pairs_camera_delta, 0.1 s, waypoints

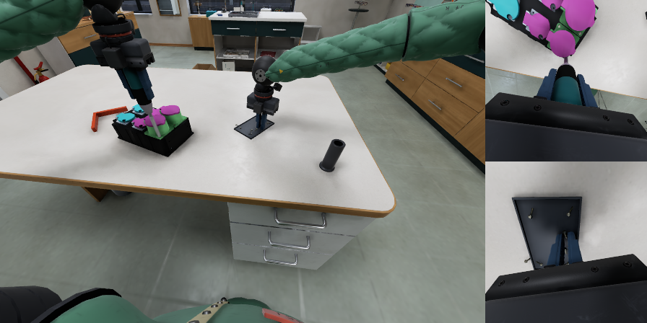R 74 -148 727, 0 70 72, 85 37 -36, 9. L -270 -181 475, 1 70 72, 99 7 -8, 36. Base. Camera 434, 0 -70 -72

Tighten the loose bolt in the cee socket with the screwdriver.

R: position x=+0 y=+1 z=+1 rotation rx=+0.1 ry=-0.8 rz=-0.1 grip=+1 | L: position x=+0 y=-1 z=-1 rotation rx=+0.1 ry=+0.0 rz=+0.0 grip=-5 | base forward=+0 left=-1 turn_left=+0.0
